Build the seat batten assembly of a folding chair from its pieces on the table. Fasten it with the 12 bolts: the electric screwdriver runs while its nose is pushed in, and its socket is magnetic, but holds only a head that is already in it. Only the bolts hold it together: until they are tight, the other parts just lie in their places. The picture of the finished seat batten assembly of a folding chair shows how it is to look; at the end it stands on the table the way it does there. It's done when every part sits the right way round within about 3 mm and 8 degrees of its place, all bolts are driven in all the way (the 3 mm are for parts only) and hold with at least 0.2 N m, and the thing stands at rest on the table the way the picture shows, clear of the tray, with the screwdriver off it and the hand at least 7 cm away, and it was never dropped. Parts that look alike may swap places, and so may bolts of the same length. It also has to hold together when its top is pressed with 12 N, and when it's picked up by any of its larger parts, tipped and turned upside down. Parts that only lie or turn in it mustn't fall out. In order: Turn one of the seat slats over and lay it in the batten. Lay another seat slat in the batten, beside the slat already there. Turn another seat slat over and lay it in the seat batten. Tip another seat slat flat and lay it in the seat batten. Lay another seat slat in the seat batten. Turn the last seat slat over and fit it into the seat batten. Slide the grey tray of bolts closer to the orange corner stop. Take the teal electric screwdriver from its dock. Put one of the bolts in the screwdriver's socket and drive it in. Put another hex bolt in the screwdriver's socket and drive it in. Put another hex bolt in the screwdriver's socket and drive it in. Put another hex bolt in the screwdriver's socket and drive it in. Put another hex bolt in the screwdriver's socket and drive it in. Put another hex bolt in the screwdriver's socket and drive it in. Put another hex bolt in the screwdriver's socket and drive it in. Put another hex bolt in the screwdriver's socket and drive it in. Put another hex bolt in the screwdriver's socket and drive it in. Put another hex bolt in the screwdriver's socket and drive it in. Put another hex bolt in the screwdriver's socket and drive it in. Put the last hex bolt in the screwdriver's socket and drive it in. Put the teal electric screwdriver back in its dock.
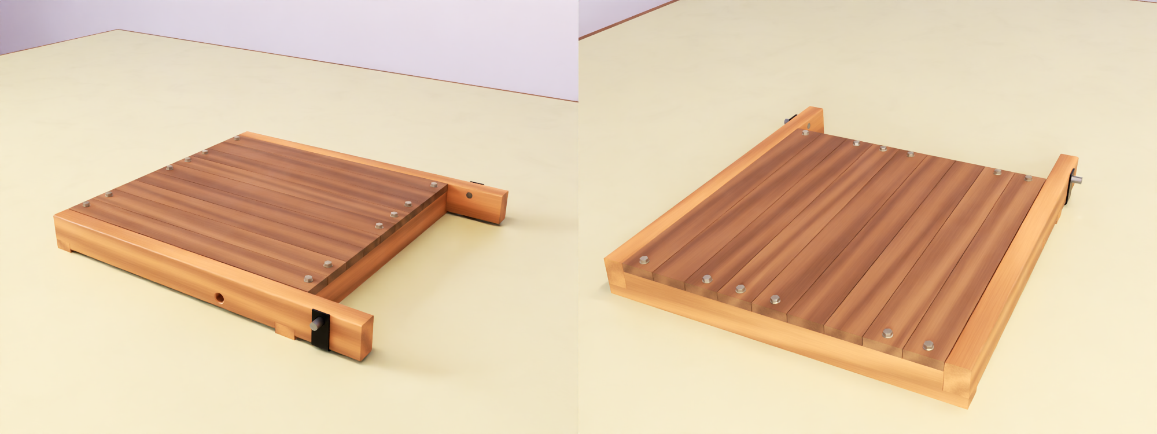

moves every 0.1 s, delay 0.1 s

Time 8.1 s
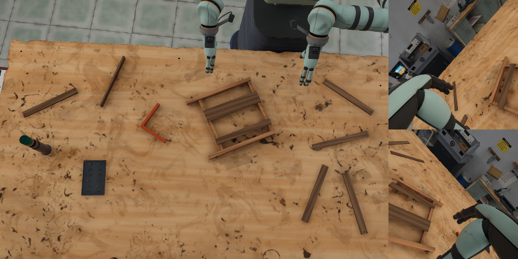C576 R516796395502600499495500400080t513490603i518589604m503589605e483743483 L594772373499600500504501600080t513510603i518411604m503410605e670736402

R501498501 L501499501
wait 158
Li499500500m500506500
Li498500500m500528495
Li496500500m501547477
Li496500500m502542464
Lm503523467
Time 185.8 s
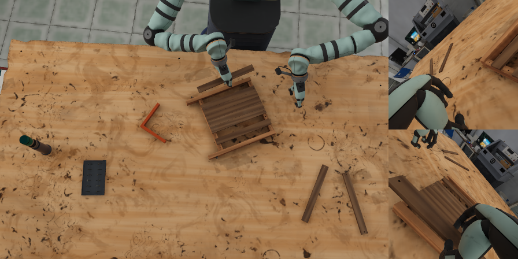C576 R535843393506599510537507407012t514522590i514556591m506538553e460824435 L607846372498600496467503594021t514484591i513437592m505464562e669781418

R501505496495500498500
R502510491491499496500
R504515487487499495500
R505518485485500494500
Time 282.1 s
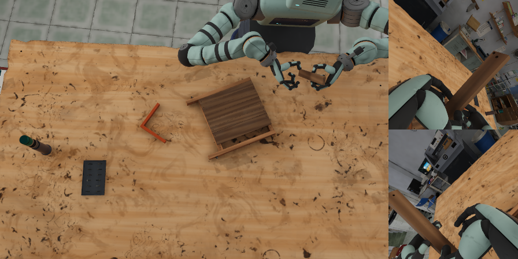C576 R598782372600499495496551414024t513514591i514564591m506537562e499814406 L603777369400500504504450587012t514478590i514444591m505462553e716779409

R519499498500499501500
R516498500
R512498502499500500500
R507498502
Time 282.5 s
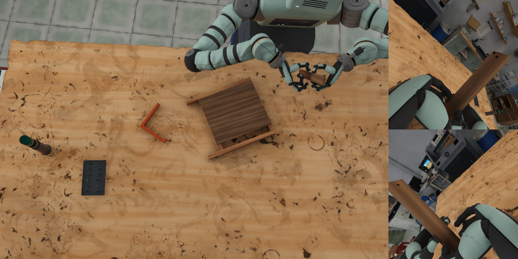C576 R605782371600500496497551414024t513514591i514564591m506537562e505813401 L603777369400500504504450587012t514478591i514444591m505462553e716779409

R504498501
hold
R500499501
Rt500502500i500498500
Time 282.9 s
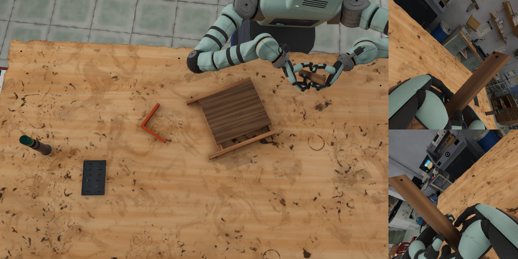C576 R607782371600500496497550414024t513514591i514564591m506537562e506813400 L603778369400500504504450587012t514478591i514444591m505462553e716779409

Rt500505500i500495500
hold
Ri500496500
hold
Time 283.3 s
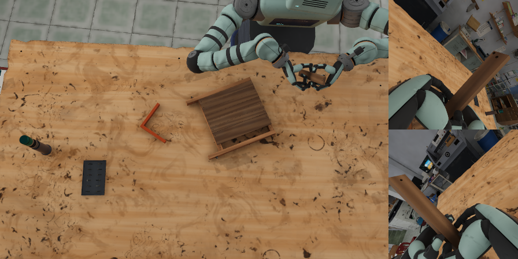C576 R607782371600500496496550414016t513519591i514559591m506537562e505813400 L603778369400500504504450587012t514478590i514444591m505462553e716779409

Rt501502500i500499500
Rt500500499i500498499
Rt500504498i501495498m500500498
Rt500505498i501494498m500500497
Rt501507498i501493498
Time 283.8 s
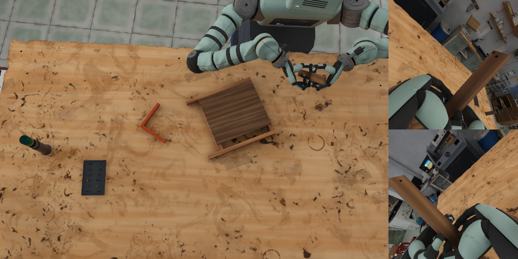C576 R607782371600500496496550413014t514520590i515556590m506537560e505813400 L603778369400500504504450587012t514478591i514444591m505462553e716779409

Rt501508497i501492497m500500497
Rt501509497i502491497
Rt501511496i502489496m500500497 L500499502
hold
Rm500500497 Lt501492497i502509496
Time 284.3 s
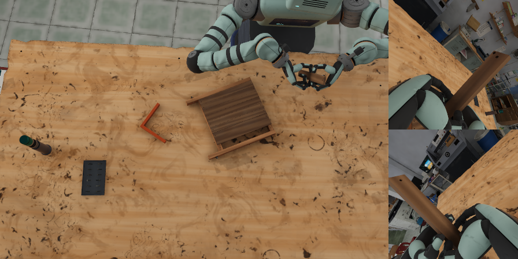C576 R607782371600500496496550413012t514522590i515555591m506537556e505813400 L603778369400500504504450587012t514478590i514444591m505462553e716779409

Lt500497499i500504499
Rm500500498 Lt500501500i499500500
Rm500501498 Li500499500
Rt501510496 Lt500502500i500498500
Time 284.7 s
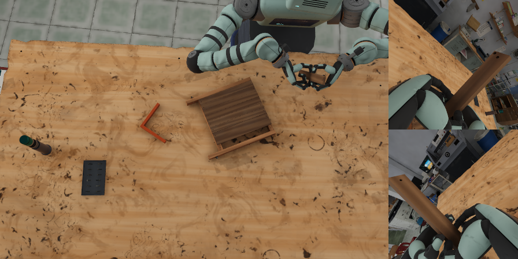C576 R607782371600500496496550413011t514522590i515555591m506537554e505813401 L603778369400500504504450587014t514479591i514443591m505462553e716779409

Lt500503500i500498499
Lt499506500i499495499m500500501
Lt499507501i499492500m500501504
Lt499505500i499494501m500500505
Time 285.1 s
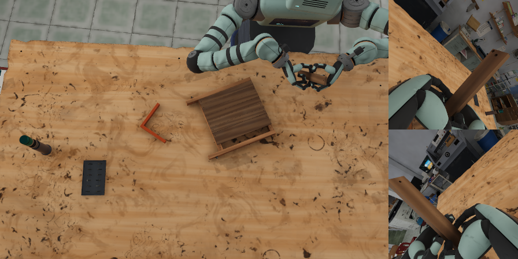C576 R607782371600500496496550414012t514522590i515555591m506538553e505813400 L603778369400500504504450587022t513485591i514437591m505463555e716779409

Lt500502500m500500505
Lm500500505
Lm500501504
Li500501500
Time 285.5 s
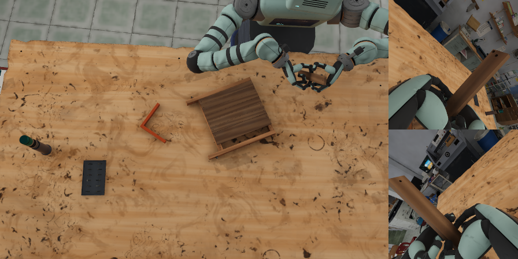C576 R607782371600500496496550414012t514522590i515555591m506538553e505813400 L603778369400500504504450587026t513487591i513434592m505463561e716779409

hold
hold
hold
hold
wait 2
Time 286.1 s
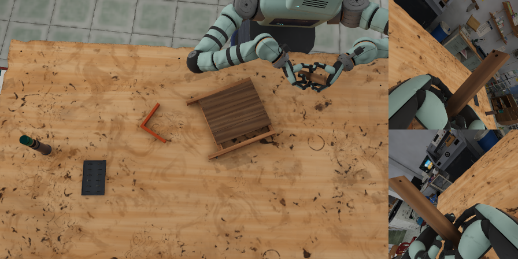C576 R607782371600500496496550413012t514522590i515555591m506538553e505813400 L603778369400500504504450587025t513487591i513435592m505464562e716779409

hold
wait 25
L503499501
R499498501 L509499501
R497498501 L516498500
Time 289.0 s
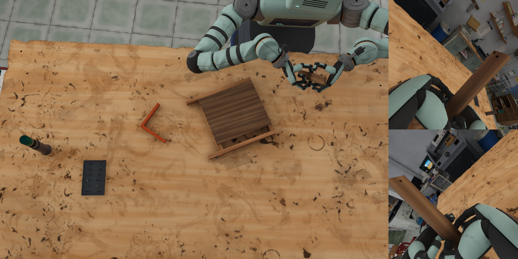C576 R607782371600500496497550414012t514522590i515555591m506538553e505813401 L605778369400500504504450587025t513487591i513435592m505464562e718780411

R495500501500499501500 L523498499
R493503500499498503500 L522499500
R490507498497497506500 L516499501
R486512494495495509500 L509499501
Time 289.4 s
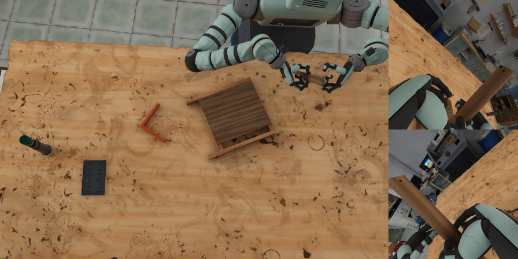C576 R603784370600505499496548412012t514522590i515555591m506538553e503814403 L614778369400499504504450587025t513487591i513435592m505464562e724782417

R482516491494493512500
R481519490494492515500
R481521490493491516500
R481521490493491515500e497510504
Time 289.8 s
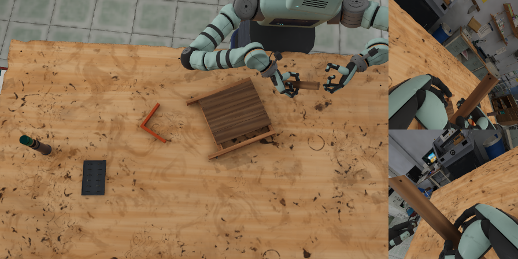C576 R595794366596526509498539408012t514522590i515555591m506538553e499817406 L615778368400500504504450587025t513487591i513435592m505464562e724782417

R481520489493491515500
R482521489493491516500
R483521490493492516500
R483519490493492516500
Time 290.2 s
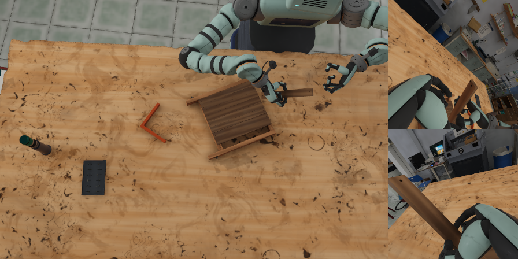C576 R586805361585549518503529404012t514522590i515555591m506538553e497819408 L615778368400500504504450587025t513487591i513435592m505464562e724782417

R482519490493491516500
R481519490492492516500
R482520490492492516500
R482521491493492516500
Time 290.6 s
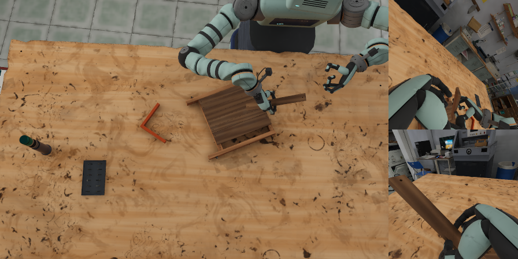C576 R577815356568570521510519402012t514522590i515555591m506538553e497820408 L615778369400500504504450587025t513487591i513435592m505464562e724782417

R483522492493491515500e503508498
R483521491493491515500
R482520491493492516500
R482520492493492516500
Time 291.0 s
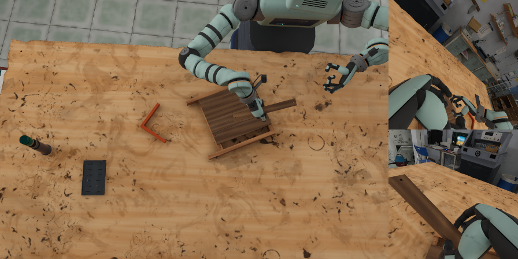C576 R568826351547586521520512403012t514522590i515555591m506538553e497822408 L615778368400500504504450587025t513487591i513435592m505464562e724782417

R483521492493492516500
R484521491493492516500i502488494
R484521491492491516500
R485520492493492514500
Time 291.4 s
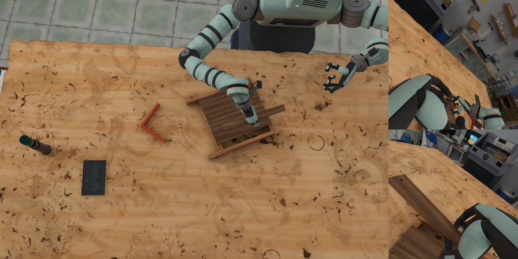C576 R559836347522596515530508405012t514522590i515555591m506538553e497825409 L615778368400500504504450587025t513487591i513435592m505464562e724782417

R487516493495494512500e504512499
R490511495496495509500i502489495
R494507498497497506500
R497503500498499503500
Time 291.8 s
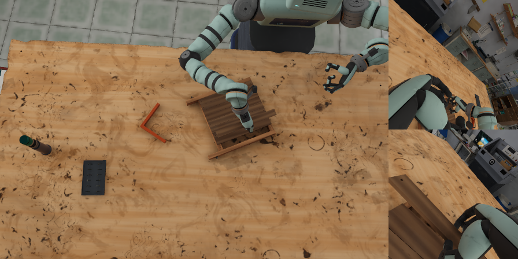C576 R554842344507599510537507407012t514522590i515555591m506538553e498828409 L615778368400500504504450587025t513487591i513435592m505464562e724782417

hold
hold
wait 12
Rt501510497
R501499500
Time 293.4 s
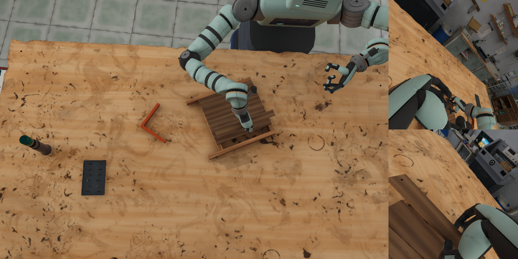C576 R554843344506599509537507407012t514522590i515555591m506538553e498828409 L615778368400500504504450587025t513487591i513435592m505464562e724782417

R503504496501500501500
R505511490503501501500t501510496
R508518484504501502500
R509522482504501502500
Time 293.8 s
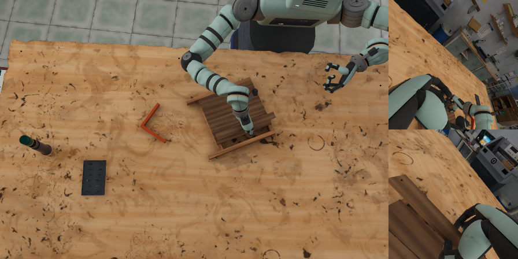C576 R555847340505599513536510407012t514522591i515555591m506538553e502830406 L615778369400500504504450587025t513487591i513435592m505464562e724782417

R507519486503502501500
R504514492
R502510497
R500507500
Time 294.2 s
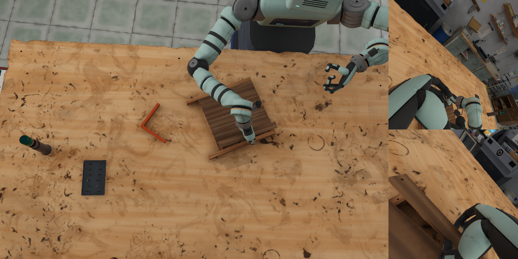C576 R558855334504598517534515407012t514522591i515555591m506538553e506834403 L615778368400500504504450587025t513487591i513435592m505464562e724782417

R499505501500500500500
R499503501500499501500
R500502501
R500502501500498500500t500510496
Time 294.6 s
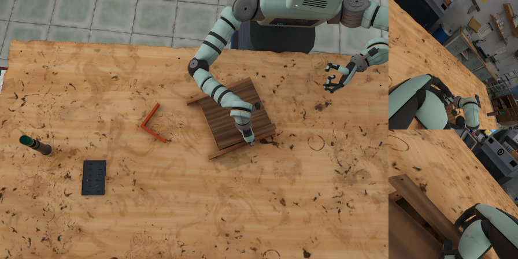C576 R558858334503599517535515407012t514522591i515555591m506538553e507835404 L615778368400500504504450587025t513487591i513435592m505464562e724782417

R500501501500498500500
R500500500500498501500
R500500500
R500500501499499500500
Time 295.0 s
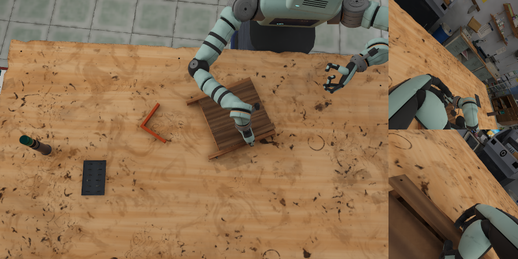C576 R558859334502598517537515408012t514522591i515555591m506538553e507835403 L615778368400500504504450587025t513487591i513435592m505464562e724782417

R500500502499498500500
R500500501498498499500
R500500501496499499500
R500499501495500498500
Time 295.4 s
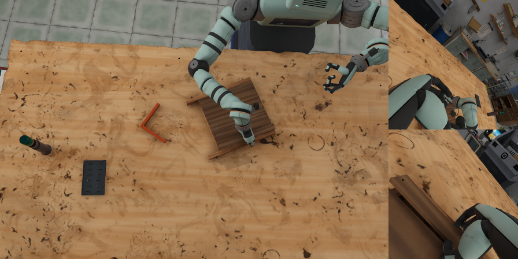C576 R558860334502599514539512409012t514522591i515555591m506538553e506837405 L615778368400500504504450587025t513487591i513435592m505464562e724782417

R500499501494500497500
R500500501494500498500
R500499501495500498500
R500500500496500499500t500508497i501491496
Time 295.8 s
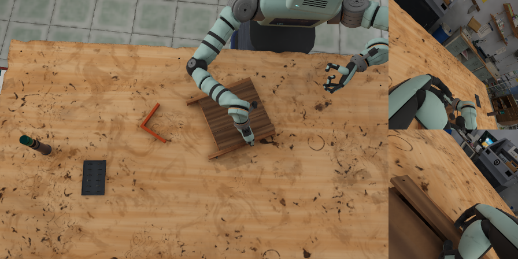C576 R558861334505600506539504408012t514522591i515555591m506538553e504840407 L615778369400500504504450587025t513487591i513435592m505464562e724782417

Rt500503499i501497499
Rt500499500i500501500
Rt500498500i500501500
Ri500501500
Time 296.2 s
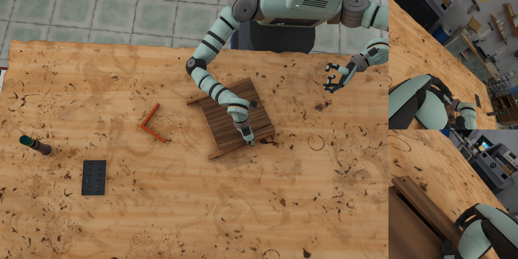C576 R558861333506600503539501408014t514521591i514557591m506538553e504840408 L615778369400500504504450587025t513487591i513435592m505464562e724782417

hold
Rt499498500i499502500
Rt499497500
Rt499497500i499503500
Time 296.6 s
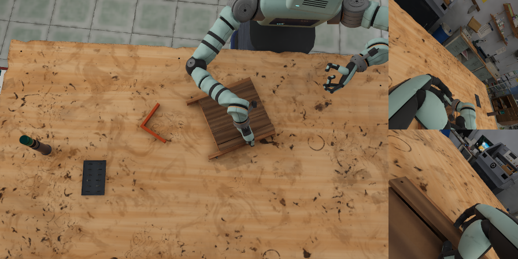C576 R558861333506600503539501408017t514519591i514559591m506538553e504840408 L615778369400500504504450587025t513487591i513435592m505464562e724782417

Rt500498500i500503500m500499504
Ri499504500m500498506
Rm500499506
R500497502m500500505
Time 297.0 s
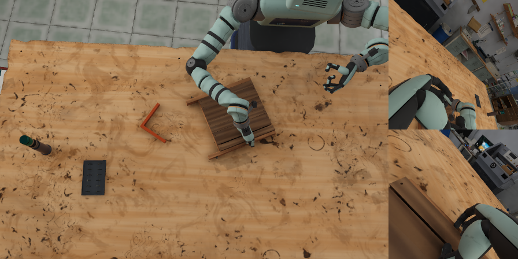C576 R558861333506600504539501408020t513516591i514562591m506536557e504840408 L615778368400500504504450587025t513487591i513435592m505464562e724782417

R501492502i500502501m500501504
R503485502i500500501
R510476504i500499500
R516469507
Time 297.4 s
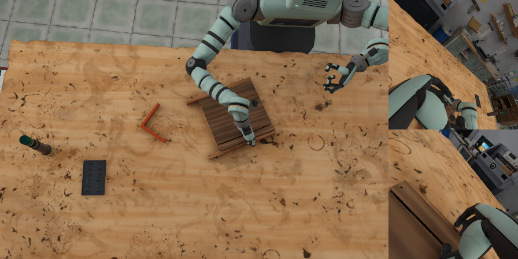C576 R559857334506600504539501408021t514516591i514563592m506537562e504837406 L615778368400500504504450587025t513487591i513435592m505464562e724782417

R516472508e508489489
R513479507
R507488504500500499500
hold
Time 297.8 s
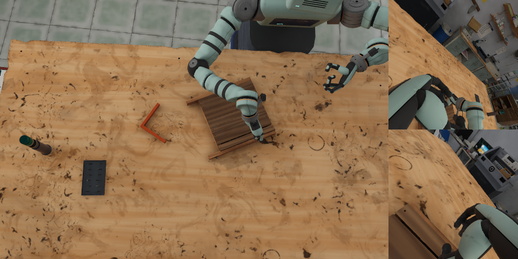C576 R565847336506600503539501408021t514516591i514562591m506537562e506833403 L615778368400500504504450587025t513487591i513435592m505464562e724782417

R500498501
hold
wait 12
Ri500501500
R498499502501500501500t498494500i499506500
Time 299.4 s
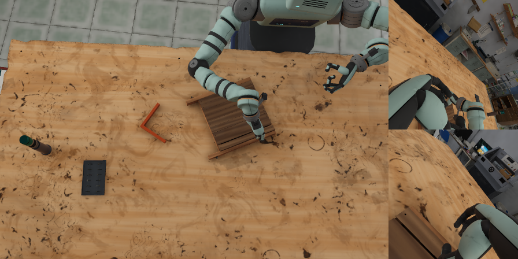C576 R566846336506600503539501408021t514516591i514563591m506537562e506833403 L615778368400500504504450587025t513487591i513435592m505464562e724782417

R494502503502500502500t499489504i499512505
R490504502502501502500t499486510i499515512
R487505502503501503500t500485512i500517512
R486506502504501504500t501485508i501513506
